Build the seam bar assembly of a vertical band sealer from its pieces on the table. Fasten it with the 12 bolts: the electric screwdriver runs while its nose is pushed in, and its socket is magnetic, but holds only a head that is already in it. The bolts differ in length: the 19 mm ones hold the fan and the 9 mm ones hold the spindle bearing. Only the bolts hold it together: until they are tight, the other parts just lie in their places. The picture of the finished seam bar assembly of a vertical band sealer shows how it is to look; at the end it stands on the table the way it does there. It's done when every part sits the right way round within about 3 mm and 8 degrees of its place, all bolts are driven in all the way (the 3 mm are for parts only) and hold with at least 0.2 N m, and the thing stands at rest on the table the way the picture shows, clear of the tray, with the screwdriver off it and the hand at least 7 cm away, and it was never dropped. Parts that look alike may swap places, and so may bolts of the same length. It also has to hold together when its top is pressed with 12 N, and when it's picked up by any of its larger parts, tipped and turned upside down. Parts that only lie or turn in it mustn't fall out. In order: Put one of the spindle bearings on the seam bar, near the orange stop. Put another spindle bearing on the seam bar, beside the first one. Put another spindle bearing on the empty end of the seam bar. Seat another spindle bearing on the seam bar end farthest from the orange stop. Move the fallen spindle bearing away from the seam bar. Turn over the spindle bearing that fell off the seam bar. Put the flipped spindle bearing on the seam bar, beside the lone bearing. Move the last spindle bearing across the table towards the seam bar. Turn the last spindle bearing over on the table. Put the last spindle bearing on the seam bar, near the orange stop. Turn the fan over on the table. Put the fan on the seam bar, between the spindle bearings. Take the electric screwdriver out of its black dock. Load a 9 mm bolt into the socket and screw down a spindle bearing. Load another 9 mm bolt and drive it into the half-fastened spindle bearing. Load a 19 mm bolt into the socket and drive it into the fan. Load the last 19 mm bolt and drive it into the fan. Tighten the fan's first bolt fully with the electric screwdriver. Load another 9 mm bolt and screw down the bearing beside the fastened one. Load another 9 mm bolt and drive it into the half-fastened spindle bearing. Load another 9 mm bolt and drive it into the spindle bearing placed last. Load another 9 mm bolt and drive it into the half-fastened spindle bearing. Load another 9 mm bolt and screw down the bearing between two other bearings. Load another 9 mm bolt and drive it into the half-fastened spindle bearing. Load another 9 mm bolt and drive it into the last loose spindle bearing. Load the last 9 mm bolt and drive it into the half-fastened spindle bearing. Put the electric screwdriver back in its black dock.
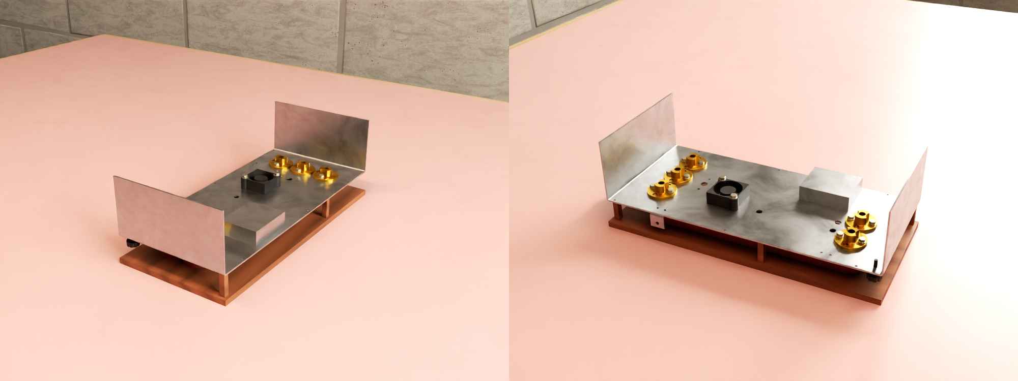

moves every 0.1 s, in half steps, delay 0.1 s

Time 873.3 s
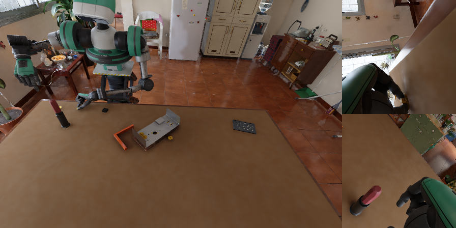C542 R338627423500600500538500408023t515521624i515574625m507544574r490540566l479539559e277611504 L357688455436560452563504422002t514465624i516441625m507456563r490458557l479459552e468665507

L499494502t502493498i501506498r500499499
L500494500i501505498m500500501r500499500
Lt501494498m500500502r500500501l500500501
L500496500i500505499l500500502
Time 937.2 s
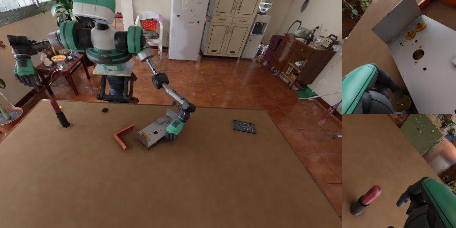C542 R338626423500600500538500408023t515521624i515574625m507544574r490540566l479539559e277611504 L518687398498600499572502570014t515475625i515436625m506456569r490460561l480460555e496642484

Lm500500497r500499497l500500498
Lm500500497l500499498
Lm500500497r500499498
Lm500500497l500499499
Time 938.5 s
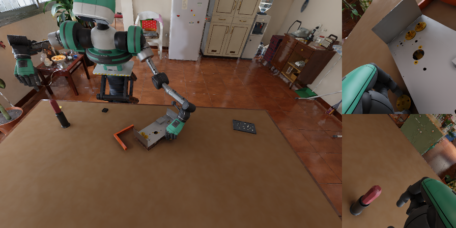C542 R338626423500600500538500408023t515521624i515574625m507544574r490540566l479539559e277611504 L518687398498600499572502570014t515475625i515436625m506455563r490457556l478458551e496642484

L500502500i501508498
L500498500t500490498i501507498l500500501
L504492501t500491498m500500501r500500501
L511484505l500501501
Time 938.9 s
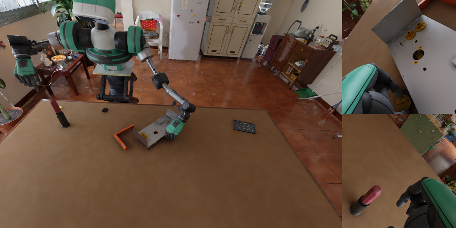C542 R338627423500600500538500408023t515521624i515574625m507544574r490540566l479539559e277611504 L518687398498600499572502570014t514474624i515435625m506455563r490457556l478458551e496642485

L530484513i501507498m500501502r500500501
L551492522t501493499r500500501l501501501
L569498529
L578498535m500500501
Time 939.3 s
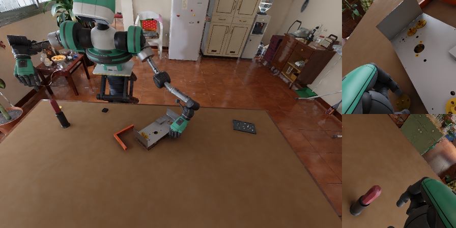C542 R338626423500600500538500408023t515521624i515574625m507544574r490540566l479539559e277611504 L525685401498600499572503570014t514474624i515435625m506456565r490458557l478459552e499641485

L582498540r500500501
L578498545
L571498552l500500501
L566496560
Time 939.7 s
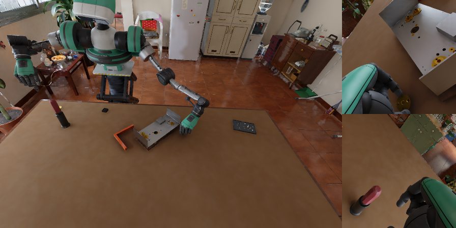C542 R338627423500600500538500408023t515521624i515574625m507544574r490540566l479539559e277611504 L541685410497600498572503570014t514474625i515435625m506456565r490458558l479459553e506634486

L559498570
L548500575
L533504580
L520504585m500500501
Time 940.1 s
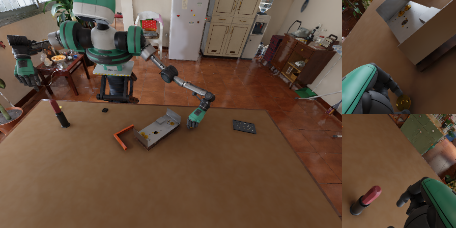C542 R338627423500600500538500408023t515521624i515574625m507544574r490540566l479539559e277611504 L552684424498600498572503570014t514474625i515435625m506456565r490458559l478459553e511633493

L504502589
L489500586
L476500583e475550570
L470500578
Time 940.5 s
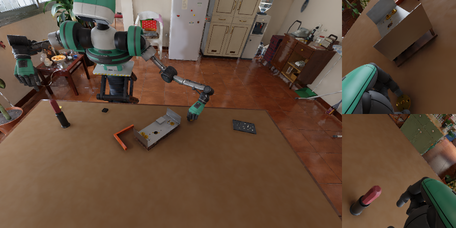C542 R338626423500600500538500408023t515521624i515574625m507544574r490540566l479539559e277611504 L552685439498600498572503570014t514474625i515435625m507456566r490458559l478459553e511642508

L470502567e481530569
L478508548
L487510527502502501500
L493508510
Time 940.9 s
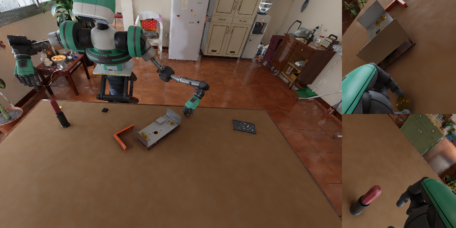C542 R338627423500600500538500408023t515521624i515574625m507544574r490540566l479539559e277611504 L547685453498600498572503570014t514474625i515435625m507456566r490458559l478459553e506649521

L498506503
L500504500
hold
L498502499i501506499
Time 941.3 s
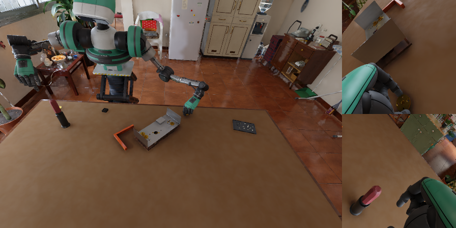C542 R338627423500600500538500408023t515521624i515574625m507544574r490540566l479539559e277611504 L546687454498600499572503569014t514474625i515435625m507456566r490458559l478459553e505649522

Lt500497499i500503499
Lt500501500i500500499
L500500500i500499500
Lt500502500i500499500
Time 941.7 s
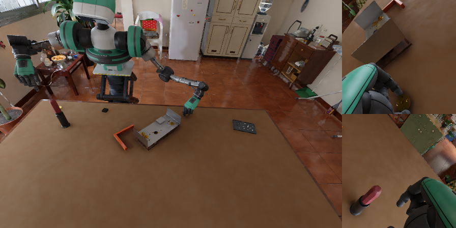C542 R338627423500600500538500408023t515521624i515574625m507544574r490540566l479539559e277611504 L546687454498600499572503569015t514475625i515434625m507456566r490458559l478459553e505649522

Lt500503500i500498500
Lt500504500i500497500
Lt500506500i500494500m500500502r500501503l500500502
Lt501505500m500501505r500501504
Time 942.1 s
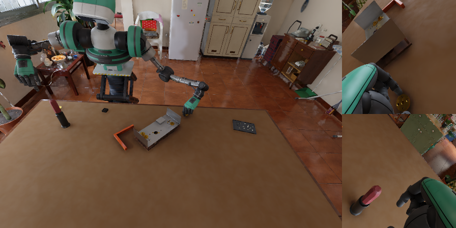C542 R338627423500600500538500408023t515521624i515574625m507544574r490540566l479539559e277611504 L546687454498600499572503569020t514478624i515431625m506456566r490458559l478459554e505649522

Lt501504500m500500506r500501504
Lm500500505r500502503l500500502
Lr500501503
Ll500500502
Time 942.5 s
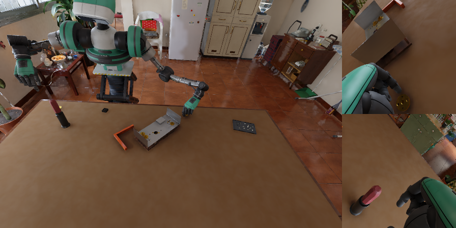C542 R338627423500600500538500408023t515521624i515574625m507544574r490540566l479539559e277611504 L546687454498600499572503569026t515482624i515427625m507457573r490460564l478459557e505649522

L500496500t500499500m500500501l501501503
L500494500r500500501
L500486500t500498500e507494507
L501480498
L501474498e514488512
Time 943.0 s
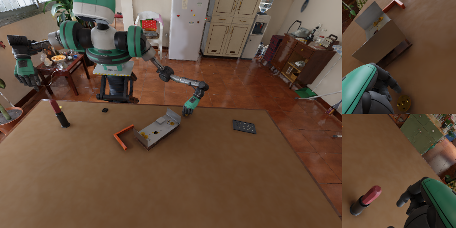C542 R338627423500600500538500408023t515521624i515574625m507544574r490540566l479539559e277611504 L546686454498600499572503569025t515481624i515427625m507457574r490460566l479460559e506649523

L502472501t500499500
L501478503e511488512
hold
L500496500
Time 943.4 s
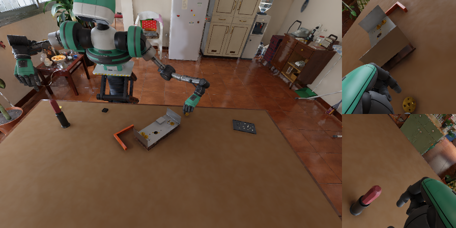C542 R338627423500600500538500408023t515521624i515574625m507544574r490540566l479539559e277611504 L546681454498600499572503569024t515480624i515427625m507457574r490460566l479460559e508647525

hold
hold
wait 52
L500490500500498500500e504494508
L500474500499498497500e512488518
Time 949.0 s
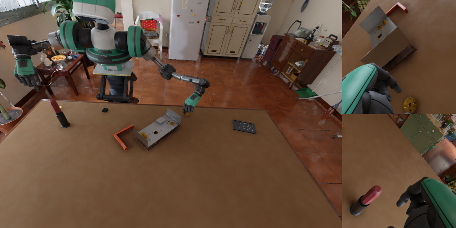C542 R338627423500600500538500408023t515521624i515574625m507544574r490540566l479539559e277611504 L546680454498600499572503569023t515480624i515427625m507457574r490460566l479460559e509646525

L497474501497490491500
L496486502495478482500
L493496503493470478500
L494498501492468476500
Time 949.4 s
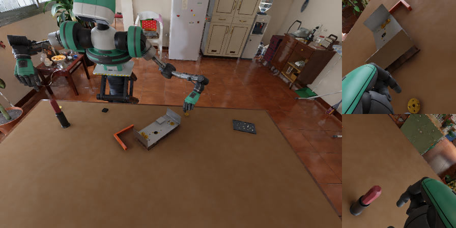C542 R338627423500600500538500408023t515521624i515574625m507544574r490540566l479539559e277611504 L546677454504600497567499574023t515480624i515427625m507457574r490460566l479460559e508647530

L494500501491468475500
L497500501492468473500
L494502501493470474500
L494500501493470474500
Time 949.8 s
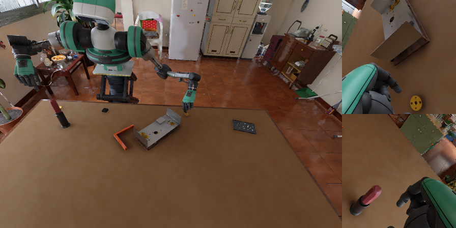C542 R338627423500600500538500408023t515521624i515574625m507544574r490540566l479539559e277611504 L546676454520598495550494586023t515480624i515427625m507457574r490460566l479460559e499653537

L493502500492470473500
L494502498492468473500
L494502498492468476500
L496502499492470476500
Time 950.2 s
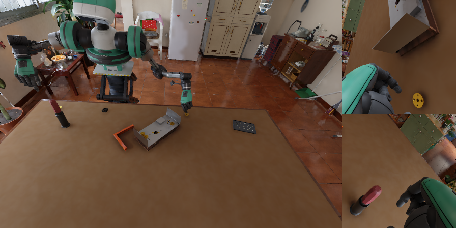C542 R338627423500600500538500408023t515521624i515574625m507544574r490540566l479539559e277611504 L546677454541591497526491596023t515480624i515427625m507457574r490460566l479460559e490657543

L497502498493470474500
L497502498492468473500
L495502497492468473500
L494504498493470474500e461510505
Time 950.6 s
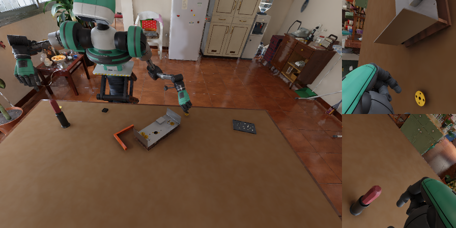C542 R338626423500600500538500408023t515521624i515574625m507544574r490540566l479539559e277611504 L546677454556583503503494600023t515480624i515427625m507457574r490460566l479460559e481661544

L495502497493470474500e482500512
L498504499493470474500e496496514
L498512499494476479500e504494512
L498524499
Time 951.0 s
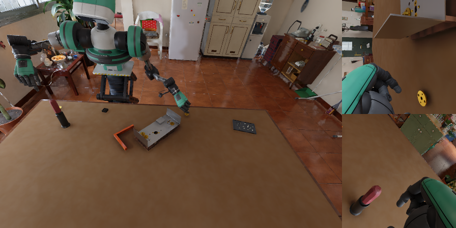C542 R338626423500600500538500408023t515521624i515574625m507544574r490540566l479539559e277611504 L545677454568572513481500598023t515480624i515427625m507457574r490460566l479460559e476662546

L498522499
L499514502
hold
hold
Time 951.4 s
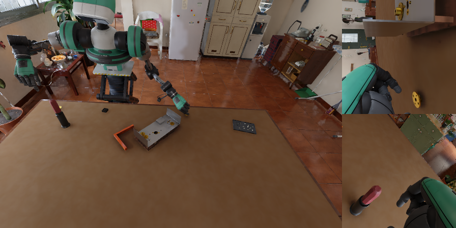C542 R338627423500600500538500408023t515521624i515574625m507544574r490540566l479539559e277611504 L545681454571569516476502597023t515480624i515427625m507457574r490460566l479460559e475661547

hold
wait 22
L500504500
L501514498499500497500
L501520498e502498504
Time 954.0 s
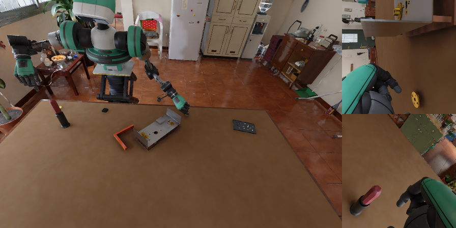C542 R338627423500600500538500408023t515521624i515574625m507544574r490540566l479539559e277611504 L545681454571569516476502597023t515480624i515427625m507457574r490460566l479460559e475661547

L500520500e509496508
L500516500
L500514500
L500512500
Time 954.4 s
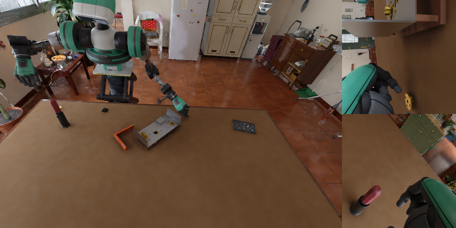C542 R338627423500600500538500408023t515521624i515574625m507544574r490540566l479539559e277611504 L545685454571568516476503597023t515480624i515427625m507457574r490460566l479460559e476661548

L499510502
L499508502e504496505
L500506500e513492506
L501506498
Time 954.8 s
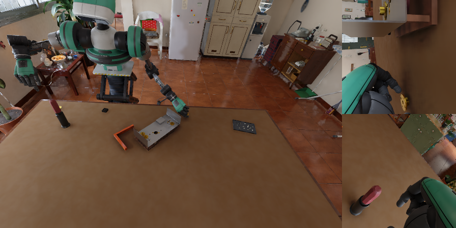C542 R338626423500600500538500408023t515521624i515574625m507544574r490540566l479539559e277611504 L545687454571568516476503597023t515480624i515427625m507457574r490460566l479460559e476661548

hold
L500504500
hold
L502502501t501495500i500504500
hold
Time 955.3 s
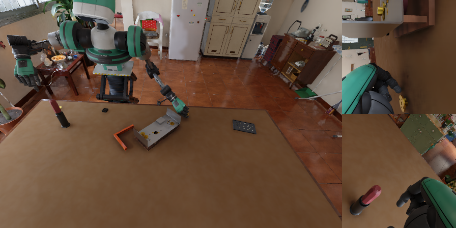C542 R338627423500600500538500408023t515521624i515574625m507544574r490540566l479539559e277611504 L545688454571568516476503597023t514480624i515427625m507457574r490460566l479460559e477660549

Lt502495500i500504500
Lt502495500i500504500
Lt502495500i500504500
Lt502495500i500504500
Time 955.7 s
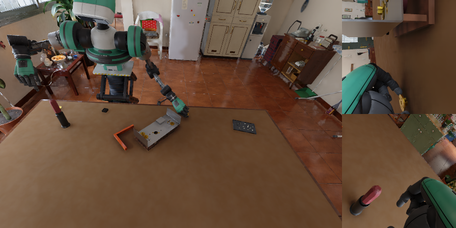C542 R338627423500600500538500408023t515521624i515574625m507544574r490540566l479539559e277611504 L545688454571568516476503597017t513476625i515431625m507457574r490460566l479460559e477660549

Lt502494500i500505500
Lt502496499i500503499
Lt502492498i501506498m500500498r500500498l500500498
Lt502490498i501508498m500500497r500500497
Lm500500497r500500497l500500497
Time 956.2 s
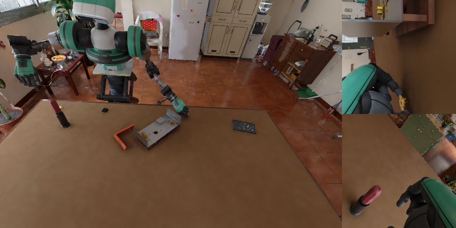C542 R338627423500600500538500408023t515521624i515574625m507544574r490540566l479539559e277611504 L545688454571568516476503597014t513474625i515434625m507457574r490460566l479460559e477660549

Lt503490498m500500497r500500497
Li501508498m500500497r500500497l501499498
Lm500500497r500500497l501499498
Lm500500497r500500497l500499498
Lm500500497l500500498
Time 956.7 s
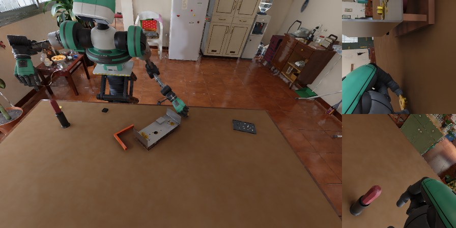C542 R338627423500600500538500408023t515521624i515574625m507544574r490540566l479539559e277611504 L545688454571568516476503597013t513473625i515434625m507456569r490460561l479460555e477660549

Lm500500497r500499497l500500498
Lm500500497l500500498
Lm500499498
Lm500499498r499499499l500499499
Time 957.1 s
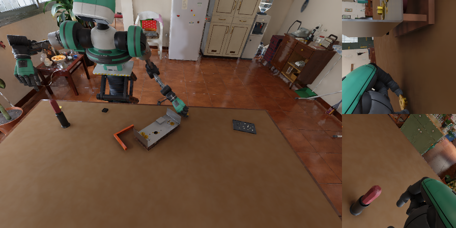C542 R338627423500600500538500408023t515521624i515574625m507544574r490540566l479539559e277611504 L545688454571568516476503597013t513473625i515434625m507456564r490459557l479459552e477660549

Ll500499499
Lr500499499
Lr500498499
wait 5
L500498500t502492498i501507498
L500494500498500503500i501506498m500500501r500500501
L503490499494498516500i501506499l500500501
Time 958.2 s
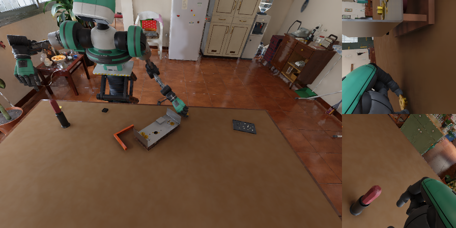C542 R338627423500600500538500408023t515521624i515574625m507544574r490540566l479539559e277611504 L545688454571568516476503597014t513473624i515434625m507455563r490457556l478458551e477660549

L504488501491498528500t501493499m500500502r500501501
L504490501490500537500t501494499r500501501l501501501
L504492501490500537500l501501501
L504492501490500537500r500500501
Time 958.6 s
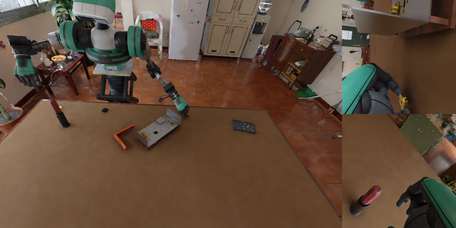C542 R338627423500600500538500408023t515521624i515574625m507544574r490540566l479539559e277611504 L545687454562577513475504597014t514473624i515433626m507455564r490458557l478458552e480659549

L504494501490500537500t500494499m500500501
L505496503489500538500
L505498503489500538500
L506496502490500537500
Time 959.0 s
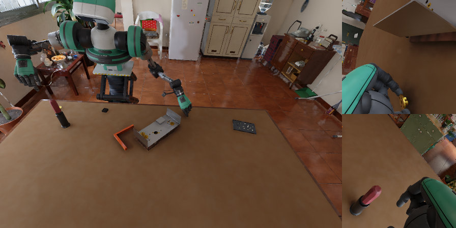C542 R338627423500600500538500408023t515521624i515574625m507544574r490540566l479539559e277611504 L545686454540591507474504597014t514473625i515434626m507456565r490458558l479459553e485658548

L506496502490500537500l500500501
L504496501490500537500
L504498501490500537500
L503498502490500537500
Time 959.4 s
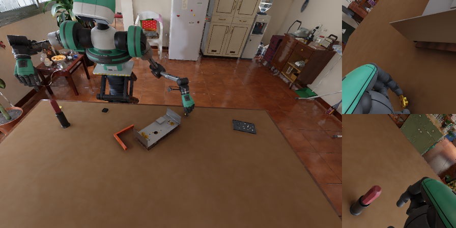C542 R338627423500600500538500408023t515521624i515574625m507544574r490540566l479539559e277611504 L545686454512599499473504596014t514473625i515434626m507456565r490458558l478459553e489657546

L505498503489500538500
L505498503489500538500
L506498502490500537500
L504498501490500537500
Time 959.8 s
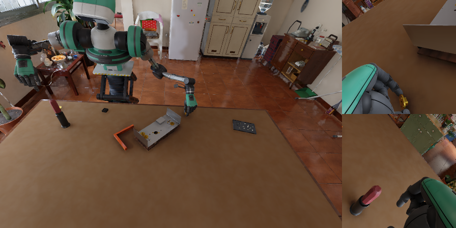C542 R338627423500600500538500408023t515521624i515574625m507544574r490540566l479539559e277611504 L545686454486599491472504596014t514473625i515434626m507456565r490458558l478459553e492656542

L504500501490500537500
L503500502490500537500t500494498
L506500502490500537500
L504502501490500537500
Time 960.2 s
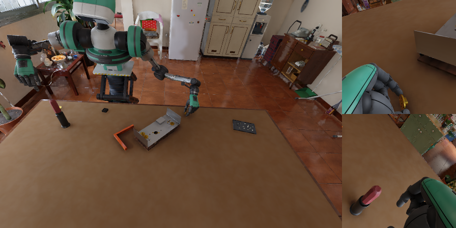C542 R338627423500600500538500408023t515521624i515574625m507544574r490540566l479539559e277611504 L545685454465592485471504596014t514473625i515434626m507456565r490458558l478459553e495655538

L504502501490500537500t500494499
L502504501490500537500
L503504502492500533500
L506504502496500521500
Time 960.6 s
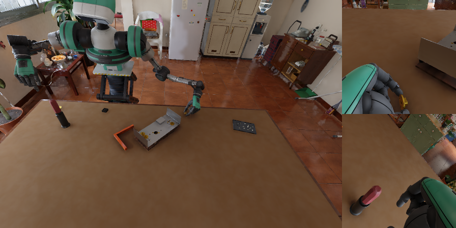C542 R338627423500600500538500408023t515521624i515574625m507544574r490540566l479539559e277611504 L545685454440577478470504595014t513473624i515434626m507456565r490458558l478459553e498654532

L508502503
L508504503
L508504503t501494499
L509504501
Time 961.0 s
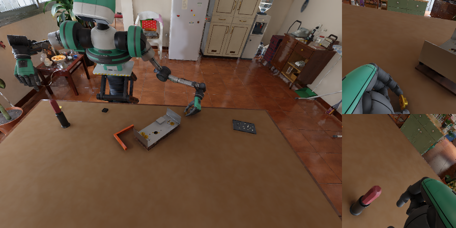C542 R338627423500600500538500408023t515521624i515574625m507544574r490540566l479539559e277611504 L546686454433570477470503595014t513473624i515434626m507456565r490458558l478459553e500653530

L508504503
L508504503
L508504503
L508504503
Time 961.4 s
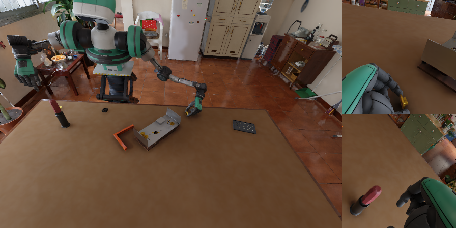C542 R338627423500600500538500408023t515521624i515574625m507544574r490540566l479539559e277611504 L548687455433570477470503595014t514473624i515434626m507456565r490458558l478459553e501652529

L508504503t500496499i500504499
L506502502t500499500i500501500
Lt500502500i500498500
Lt499503500i500497500
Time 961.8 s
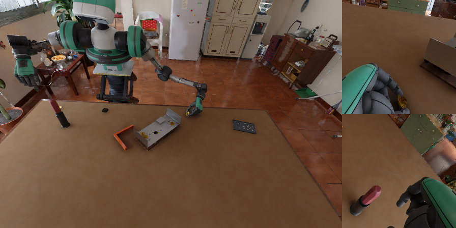C542 R338627423500600500538500408023t515521624i515574625m507544574r490540566l479539559e277611504 L549687455433570477470503595011t514472624i515435625m507456565r490458558l478459553e502652529

Lt499504500i500496500
Lt499505500i500496500
Lt500508500i500494500m500500502r500501502l500500501
Lt500508500m500501505l500500502
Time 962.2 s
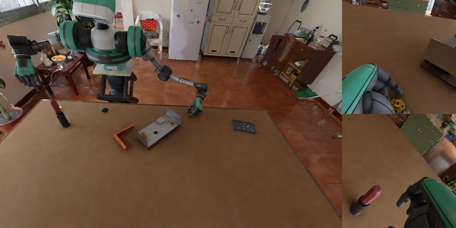C542 R338627423500600500538500408023t515521624i515574625m507544574r490540566l479539559e277611504 L549687455433571477470503595016t514475624i515431625m507455566r490458558l478459553e502651529

Lt500507500m499500505
Lm499501505r500500502l500500502
L500496500501500496500t500502501m500500504
L497484501504500483500m500500502r500500502l500500502
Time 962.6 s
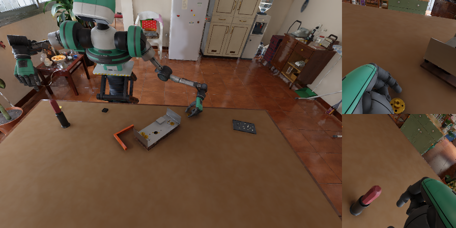C542 R338627423500600500538500408023t515521624i515574625m507544574r490540566l479539559e277611504 L549687455433571477470503595026t515482624i515426625m506456571r490459561l478459556e502652529

L496472499507500471500t500498500m500500501r500500502
L496466499510500463500t500497500m500500501r500500502
L496470499509500461500t500496500i499503500r500501503l501502502
L496480499504506462500t500491500i500509500r500501503
